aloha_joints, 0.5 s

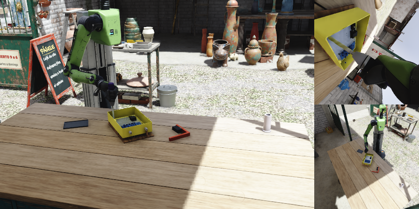R joints -3 31 97 -17 -61, 578 -392 958, 73 -67 -14, 65 75 -14, 0, tips 37 65 102, 20 35 72, 5 34 71, -9 30 67. Torso joints 773. Base. Camera 2009 -1397 1590, -67 64 -37, 70 71 -3
[-0.051, 0.537, 1.701, -0.299, -1.057, 0.00, 0.037, 0.065, 0.102, 0.020, 0.035, 0.072, 0.005, 0.034, 0.071, -0.009, 0.030, 0.067, 0.773, 0.000, 0.000, 0.000]

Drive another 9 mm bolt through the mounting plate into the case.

[-0.054, 0.536, 1.700, -0.300, -1.053, 0.00, 0.034, 0.071, 0.099, 0.022, 0.046, 0.055, 0.005, 0.043, 0.056, -0.011, 0.042, 0.054, 0.773, 0.000, 0.000, 0.000]
